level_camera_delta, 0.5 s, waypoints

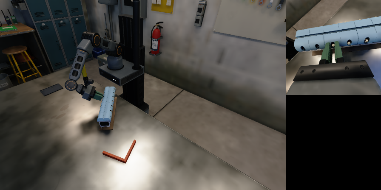R -273 616 756, 87 50 4, 6 -4 -100, 11. Base. Camera 1476, 1 62 79, 100 -2 0

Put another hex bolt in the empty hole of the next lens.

R396507541493444523500 B500500500
